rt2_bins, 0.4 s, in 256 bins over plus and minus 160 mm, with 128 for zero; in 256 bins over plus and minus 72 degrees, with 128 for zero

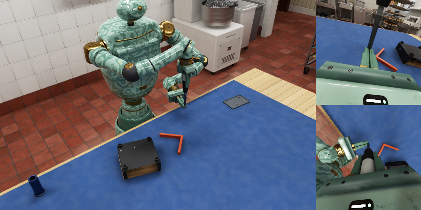R 470 72 281, 0 0 -100, 97 -26 0, 30. L 459 74 127, 95 -25 -16, -25 -97 0, 2. Base. Camera 1365 -722 1008, -67 46 -59, 59 81 -5

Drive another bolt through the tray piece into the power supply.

0 128 128 132 128 128 128 255 128 128 128 128 128 128 255 128 128 128
